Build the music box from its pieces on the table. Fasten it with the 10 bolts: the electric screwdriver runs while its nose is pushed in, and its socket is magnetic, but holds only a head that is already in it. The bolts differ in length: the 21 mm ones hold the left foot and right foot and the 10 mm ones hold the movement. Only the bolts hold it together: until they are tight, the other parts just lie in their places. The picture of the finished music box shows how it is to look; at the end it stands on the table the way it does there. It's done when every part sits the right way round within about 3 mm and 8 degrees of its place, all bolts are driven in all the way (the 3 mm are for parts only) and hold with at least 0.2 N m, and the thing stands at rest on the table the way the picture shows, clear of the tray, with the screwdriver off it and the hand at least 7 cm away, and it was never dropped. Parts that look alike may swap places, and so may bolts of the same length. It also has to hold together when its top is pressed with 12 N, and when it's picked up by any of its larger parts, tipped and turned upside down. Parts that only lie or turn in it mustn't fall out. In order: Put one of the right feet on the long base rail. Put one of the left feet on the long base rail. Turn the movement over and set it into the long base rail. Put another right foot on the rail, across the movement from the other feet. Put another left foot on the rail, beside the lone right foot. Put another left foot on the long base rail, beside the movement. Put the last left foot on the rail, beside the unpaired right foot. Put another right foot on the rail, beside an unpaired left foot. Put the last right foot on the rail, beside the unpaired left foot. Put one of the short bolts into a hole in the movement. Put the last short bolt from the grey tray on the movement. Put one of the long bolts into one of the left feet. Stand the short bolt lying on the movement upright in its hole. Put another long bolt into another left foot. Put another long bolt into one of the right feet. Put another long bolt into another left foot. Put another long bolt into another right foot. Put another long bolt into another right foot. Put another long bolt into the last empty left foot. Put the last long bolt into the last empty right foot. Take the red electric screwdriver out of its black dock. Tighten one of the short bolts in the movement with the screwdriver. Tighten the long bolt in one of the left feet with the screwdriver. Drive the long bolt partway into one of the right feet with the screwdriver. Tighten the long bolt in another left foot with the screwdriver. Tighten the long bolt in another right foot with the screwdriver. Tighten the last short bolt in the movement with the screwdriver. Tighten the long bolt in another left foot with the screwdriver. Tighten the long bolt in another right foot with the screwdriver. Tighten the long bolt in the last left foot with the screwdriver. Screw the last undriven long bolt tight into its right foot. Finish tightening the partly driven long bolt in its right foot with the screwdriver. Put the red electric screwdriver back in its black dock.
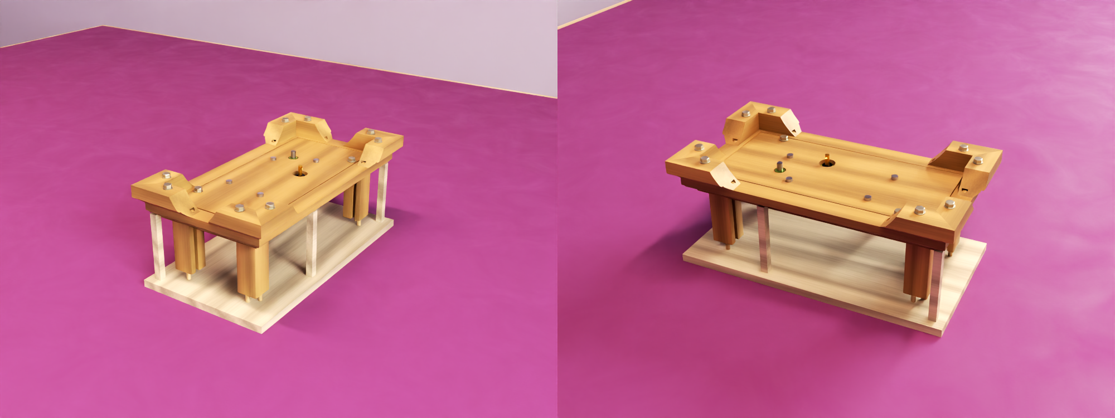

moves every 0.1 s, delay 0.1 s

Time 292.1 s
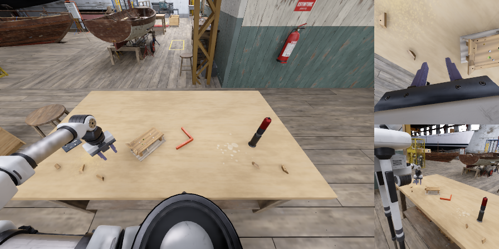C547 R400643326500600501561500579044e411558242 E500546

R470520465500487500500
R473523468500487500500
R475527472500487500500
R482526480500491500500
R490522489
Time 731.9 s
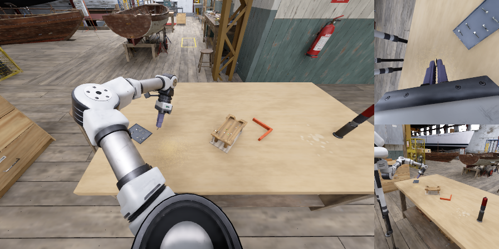C547 R465619355475581447453538580006e443548307 E500546

R545492492502509483500
R545493493502509483500
R544495492503509483500
R543496492504509483500e494509499
R543497491504509484500
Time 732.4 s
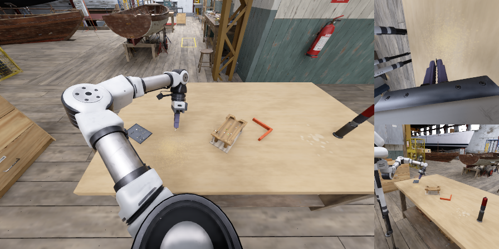C547 R491614350495589454483544588006e441549305 E500546

R544498491504509484500
R545499492505510484500
R544499492506510485500
R541500492506509485500
R539500492506509485500
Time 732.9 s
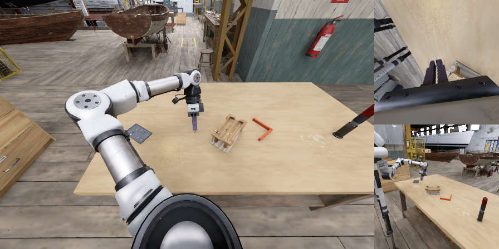C547 R512613346511591461509538592006e441553307 E500546

R538501493506509485500e499519505
R539502493507510485500
R539504494508510486500
R538506494508509486500
R537508494509509486500
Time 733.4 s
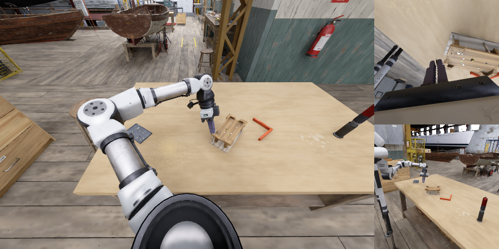C547 R533614342529591469534521592006e441561310 E500546

R533510494509509487500
R525513495507507490500
R517515496504504493500
R508510498
hold
